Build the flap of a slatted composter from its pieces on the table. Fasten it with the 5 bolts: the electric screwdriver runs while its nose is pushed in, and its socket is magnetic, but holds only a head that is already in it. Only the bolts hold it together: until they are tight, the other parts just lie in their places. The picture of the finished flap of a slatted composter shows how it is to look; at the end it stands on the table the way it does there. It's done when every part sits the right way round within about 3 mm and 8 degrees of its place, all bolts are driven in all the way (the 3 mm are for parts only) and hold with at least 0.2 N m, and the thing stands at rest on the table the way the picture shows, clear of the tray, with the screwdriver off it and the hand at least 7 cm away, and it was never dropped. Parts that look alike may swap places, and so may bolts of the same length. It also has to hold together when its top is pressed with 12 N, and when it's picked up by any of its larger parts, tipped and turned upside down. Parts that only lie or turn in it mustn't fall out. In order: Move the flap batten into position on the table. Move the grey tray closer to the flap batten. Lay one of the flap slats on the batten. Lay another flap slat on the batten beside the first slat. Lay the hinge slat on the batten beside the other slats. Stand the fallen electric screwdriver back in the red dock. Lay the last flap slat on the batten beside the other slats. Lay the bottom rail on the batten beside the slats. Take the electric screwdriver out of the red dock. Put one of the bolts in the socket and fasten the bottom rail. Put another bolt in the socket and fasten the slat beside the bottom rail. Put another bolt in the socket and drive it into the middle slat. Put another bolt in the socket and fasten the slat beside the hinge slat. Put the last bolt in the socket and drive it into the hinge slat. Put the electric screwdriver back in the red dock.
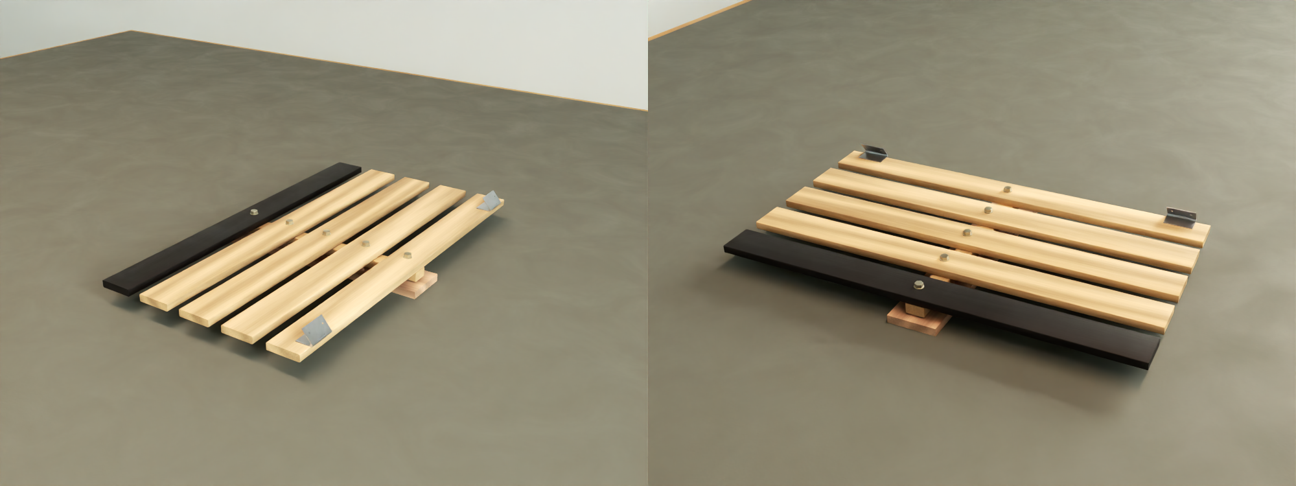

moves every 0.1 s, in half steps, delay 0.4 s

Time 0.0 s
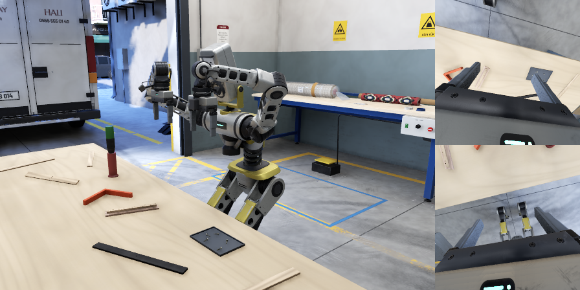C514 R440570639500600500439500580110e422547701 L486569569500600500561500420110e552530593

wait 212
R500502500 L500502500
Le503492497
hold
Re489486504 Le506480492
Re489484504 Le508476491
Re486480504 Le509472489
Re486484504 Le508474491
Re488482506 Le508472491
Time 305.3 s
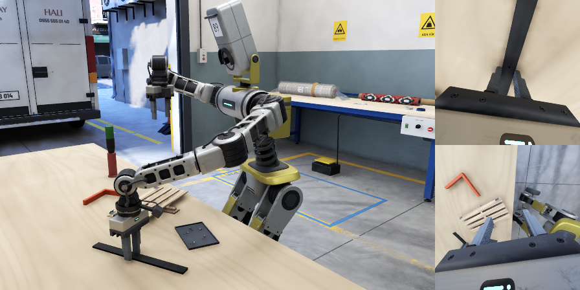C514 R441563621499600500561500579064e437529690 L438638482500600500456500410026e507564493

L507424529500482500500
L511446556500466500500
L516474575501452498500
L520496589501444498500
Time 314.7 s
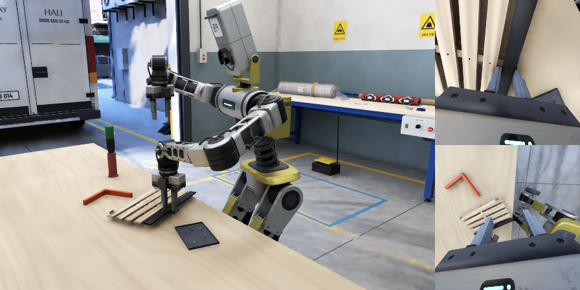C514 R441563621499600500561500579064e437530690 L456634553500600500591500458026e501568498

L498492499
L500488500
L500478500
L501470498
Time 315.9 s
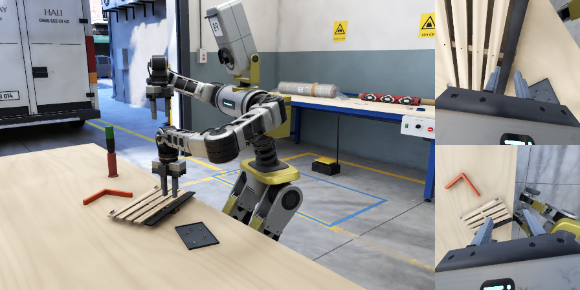C514 R441563621499600500561501579064e437529690 L456621553500600500591500459030e501562497

hold
hold
hold
hold
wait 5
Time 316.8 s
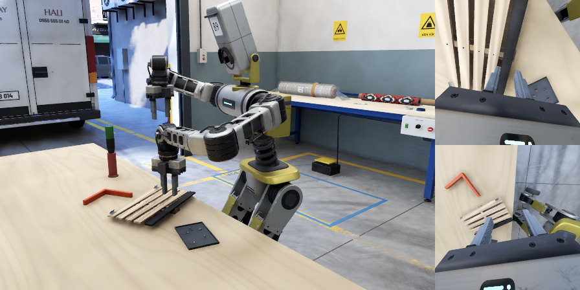C514 R441563621499600500561500579064e437529690 L456620553500600500591500458030e501561497

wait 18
R495502503500502500504
R479504514500506500500
R459506526500510500500
R437506536500516500500
R421508546500522500500
R410510550500524500500
R406512552500524500505
R407510554502524501500
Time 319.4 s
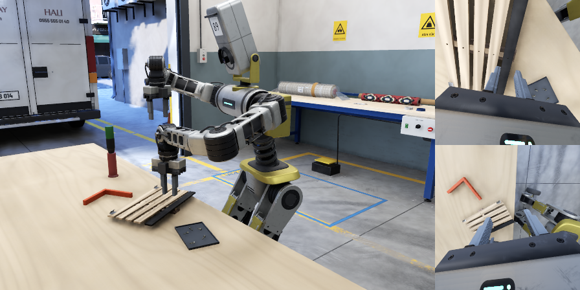C514 R437564623500600500565501576068e438530693 L456620553500600500591500458030e501561497

R409510555502524501500
R409510555502524501500
R407512554500524503500
R409512552500524503500
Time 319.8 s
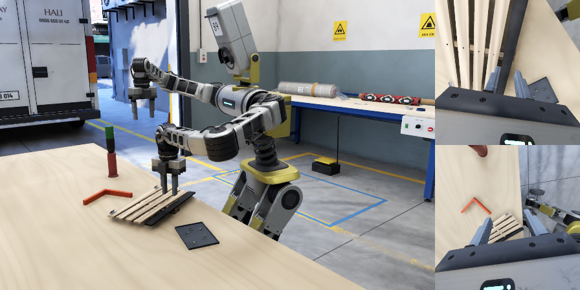C514 R418566634500600499576500565073e441534699 L456620553500600500591500458030e501561497

R411510549500524503503
R414510546502524501500
R424508539502520501500e486490470
R443506529502514501500
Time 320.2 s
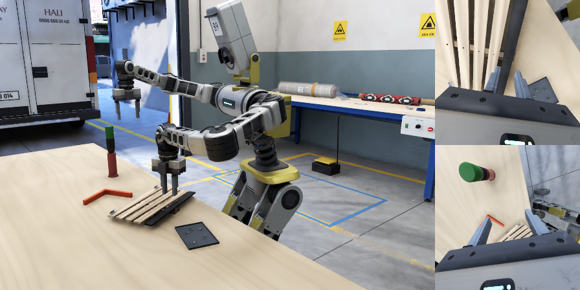C514 R399568646500600500587500550073e441536700 L456620553500600500591500458030e501561497

R462500518500510503500
hold
R494500501
hold
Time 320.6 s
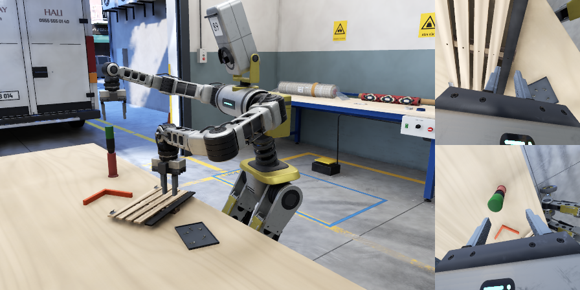C514 R382571656501600500594499535076e438536695 L456620553500600500591500458030e501561497

hold
hold
hold
hold
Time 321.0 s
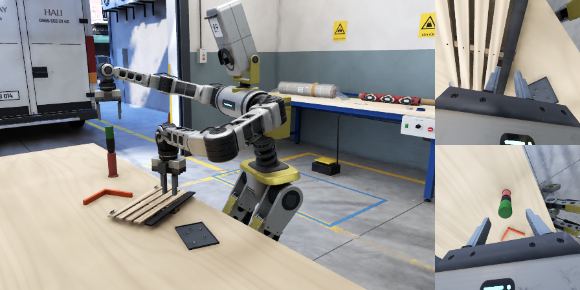C514 R377571658500600500595500530076e437536693 L456620553500600500591500458030e501562496

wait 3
R498506499
R495524496
R494544492
R494562495
R496572499
R499576502
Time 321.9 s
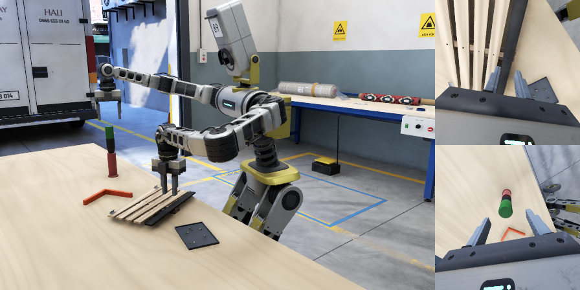C514 R377571658500600501595500531076e437536692 L456620553500600500591500458030e501562496

R500570500
R500556500
R500536500
R500518500
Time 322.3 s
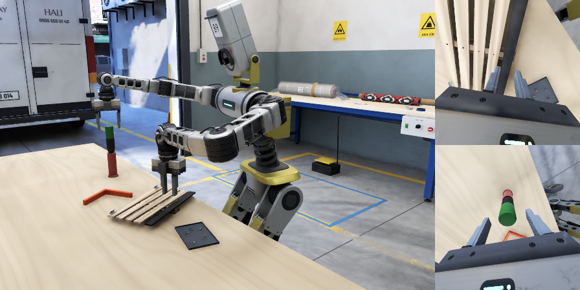C514 R376583657500600501595500531076e437541693 L456620553500600500591500458030e501562496

hold
R500500500
hold
R500498500500500500460
